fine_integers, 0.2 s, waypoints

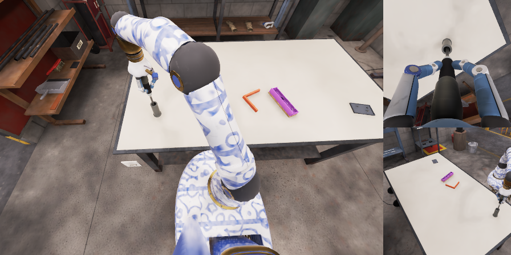R 491 330 223, 1 1 -100, -31 95 0, 23, tips 0 -19 146, 17 9 146, -17 11 146. Base. Camera 5 148 700, 48 -2 -88, -5 -100 0
49070,33003,22281,-4846,30932,79,2264,0,-1890,14619,1686,919,14589,-1653,1100,14647,0,0,0

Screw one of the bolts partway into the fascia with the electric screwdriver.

49036,32962,25134,-4858,30967,-87,791,0,478,13351,-953,-582,12772,1098,-796,12644,0,24,0
